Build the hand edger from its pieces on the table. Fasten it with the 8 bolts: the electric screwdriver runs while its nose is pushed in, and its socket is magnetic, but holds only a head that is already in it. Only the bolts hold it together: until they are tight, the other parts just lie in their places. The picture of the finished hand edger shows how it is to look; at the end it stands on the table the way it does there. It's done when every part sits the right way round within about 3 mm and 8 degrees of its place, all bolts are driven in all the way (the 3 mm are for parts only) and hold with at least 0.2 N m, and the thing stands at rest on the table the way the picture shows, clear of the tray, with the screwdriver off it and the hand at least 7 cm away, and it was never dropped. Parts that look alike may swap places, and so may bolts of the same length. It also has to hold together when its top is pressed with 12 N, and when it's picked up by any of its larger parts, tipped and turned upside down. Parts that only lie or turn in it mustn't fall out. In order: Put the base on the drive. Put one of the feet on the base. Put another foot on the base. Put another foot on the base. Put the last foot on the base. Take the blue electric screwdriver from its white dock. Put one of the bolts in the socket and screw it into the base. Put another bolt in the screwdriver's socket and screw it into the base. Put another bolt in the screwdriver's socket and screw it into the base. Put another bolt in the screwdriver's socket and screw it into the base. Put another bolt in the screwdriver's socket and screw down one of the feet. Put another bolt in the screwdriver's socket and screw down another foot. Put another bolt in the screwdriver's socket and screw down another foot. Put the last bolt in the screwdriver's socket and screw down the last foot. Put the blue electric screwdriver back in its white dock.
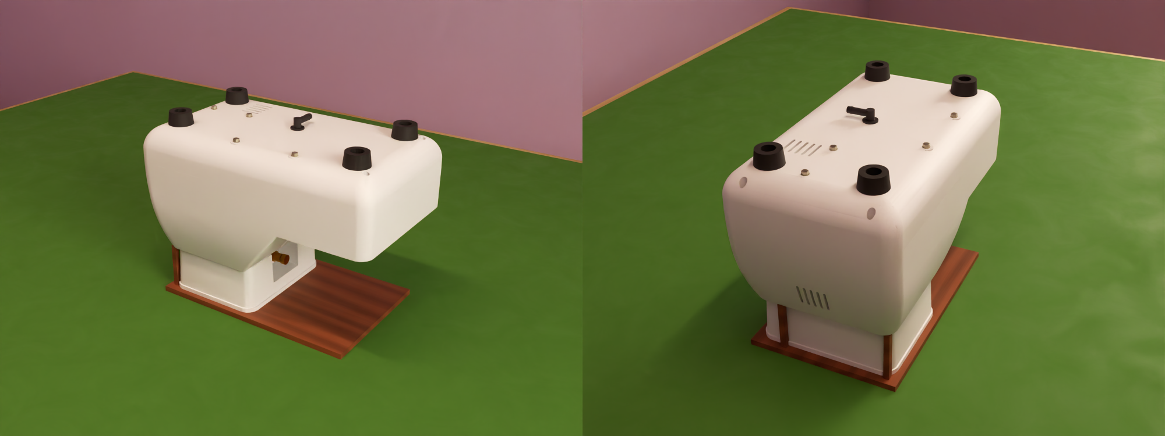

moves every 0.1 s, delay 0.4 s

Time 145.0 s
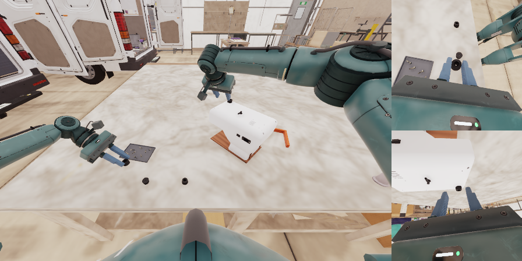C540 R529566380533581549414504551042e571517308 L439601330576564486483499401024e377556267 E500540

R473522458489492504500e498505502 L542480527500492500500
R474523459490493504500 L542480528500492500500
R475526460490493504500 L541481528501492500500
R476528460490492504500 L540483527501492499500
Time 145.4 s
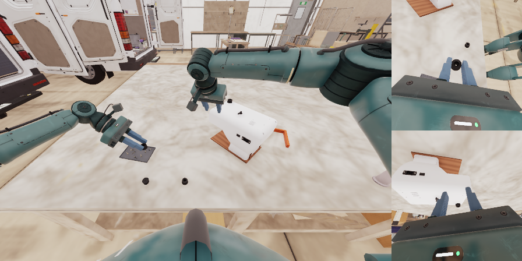C540 R517572361524589539409506540042e572519308 L457591341576564495494499400024e383556278 E500540

R477531462490492504500 L541485527500492499500
R478535464489492504500 L542486526500492500500e528490526
R479538467489493504500e491521504 L543486527500492500500
R480539471490493504500 L542484528501491500500
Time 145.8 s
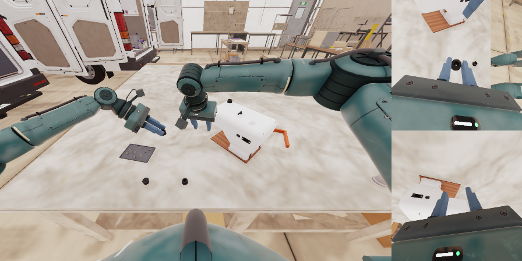C540 R507583344515595528404506529042e570524310 L474583353576564504506499400024e393554290 E500540

R481539475490493504500 L542485527501491500500
R483542478490492504500 L542487527500492500500
R489540485492493504500 L542490528500492500500
R494536490494495503500 L542491528501492500500
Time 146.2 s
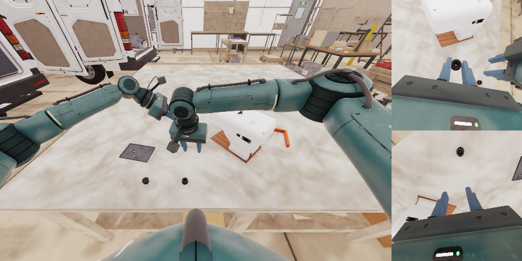C540 R497597329507599514402504517042e566532311 L492576364576564512517499401024e406549300 E500540

R498526496497497502500 L541493527501492500500e545487513
R499516499 L539495526500492500500
R500508500499500500500 L534498523500493500500
L527504518501495500500
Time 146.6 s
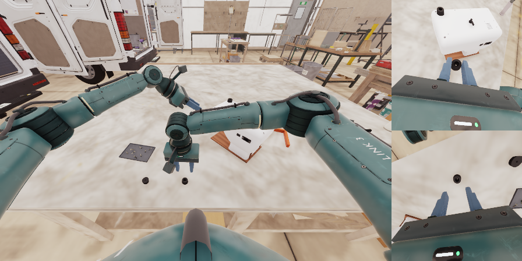C540 R491614321501600502400501506042e564544312 L511571376574564521528499404024e424545309 E500540

L517509513501496500500
L509512508
L503511504
L501508501
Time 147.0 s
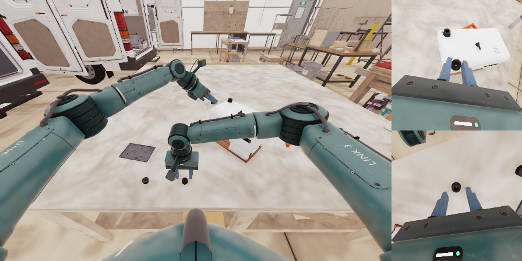C540 R491620320500600499400500505042e563547312 L526569386571564528538499408024e443542312 E500540

R500500500 L500504500
hold
hold
hold
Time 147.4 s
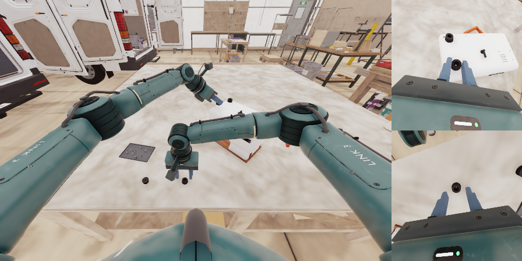C540 R491620320500600499400500505042e563547312 L530573389570564531540499409024e447544312 E500540

L500500500500499500500
hold
hold
hold
hold
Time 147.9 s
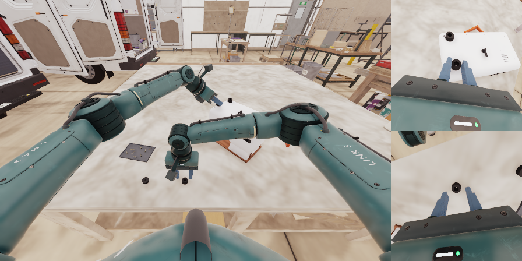C540 R491620320500600499400500505042e563547312 L530574389570564531541499409024e447544312 E500540

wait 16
L500501500
L500503500500500501500
L500505500
L500506500
L500506500
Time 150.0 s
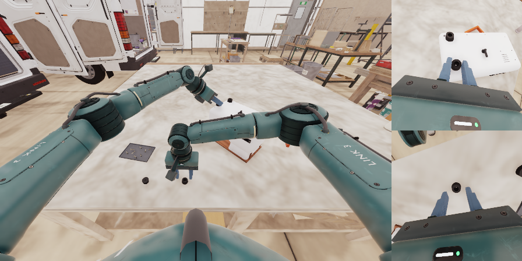C540 R491620320500600499400500505042e563547312 L530574389570564531541500409024e447544312 E500540

L500505500
L500503500
L500502500
L500502500
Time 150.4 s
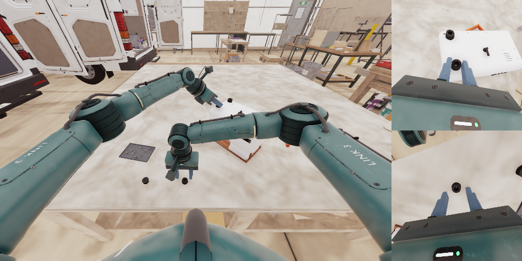C540 R491620320500600499400500505042e563547312 L530576389570564531541500409024e447545312 E500540

hold
hold
hold
hold
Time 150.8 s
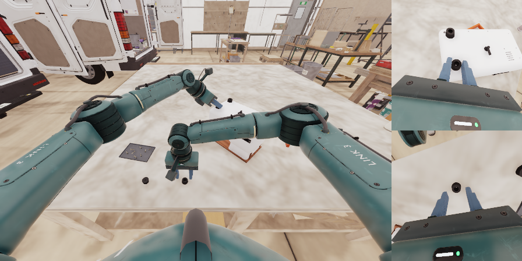C540 R491620320500600499400500505042e563547312 L530577389570564532541500409024e447546312 E500540

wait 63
R500501500 L500501500499500500518
R500506500e499499500
R500511499500499500500
R500512499
R500512499 L500498500
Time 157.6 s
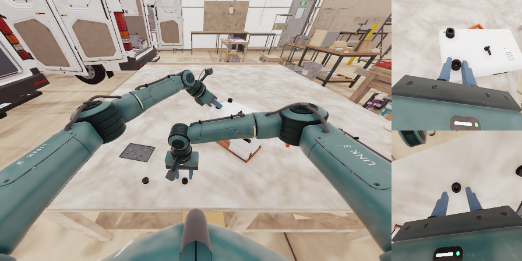C540 R491620320500600499400500505042e563547312 L530577389570564531541500409025e447546312 E500540

R500511500 L500493500
R500509500 L500488500
L500488500
L500491501
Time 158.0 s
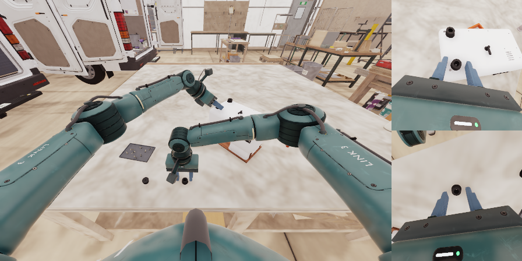C540 R491624320500600499400500504042e562549312 L530578389570565531541499409042e448546312 E500540

R501500500 L500495501
L500498500
R500500500
R500500500500500500460
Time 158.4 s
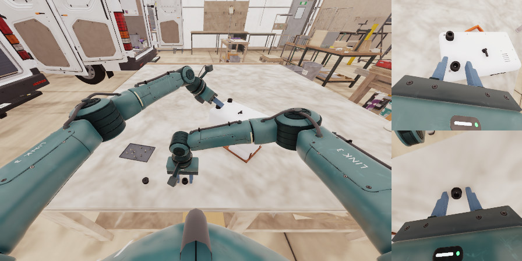C540 R491627320500600499400500504042e562550312 L530574389570565531541499409042e448543312 E500540

R500500500500500500460
R500500500500500500462
hold
hold
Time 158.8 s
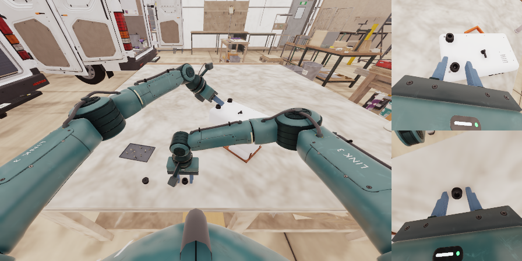C540 R491627320500600499400500504041e562550312 L530573389570565531541499409042e448543312 E500540

hold
hold
hold
hold
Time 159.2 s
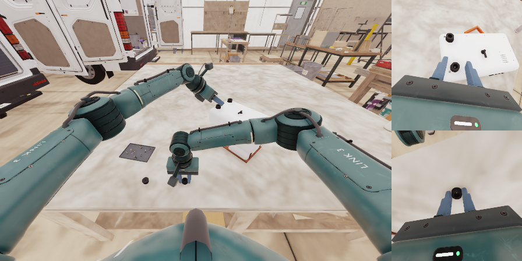C540 R491627320500600499400500504024e562550312 L530573389570565531541499409042e448543312 E500540

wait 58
R500499500 L500499500
R500496500 L498497499501502501500
R501490501 L494495496501504502500
R503480501 L487494489502507504500
R507470502 L481494481503510506500
R515462506 L473498475503513508500e467493498
R522460509 L469503471503515509500
R528461512 L468508469503516510500
